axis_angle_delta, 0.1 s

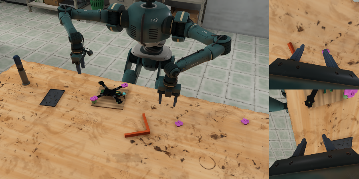R 397 -307 129, 0 0 -100, 98 18 0, 55. L 478 253 96, 0 -1 -100, -10 99 -1, 65. Base. Camera 1360 383 905, -73 -26 -63, -34 94 0

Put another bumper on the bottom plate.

right position: 0.0 0.0 -0.1; rotation: 0.16 0.60 -0.78 0.1
left position: 1.6 4.1 -1.2; rotation: 0.50 -0.18 -0.85 0.8
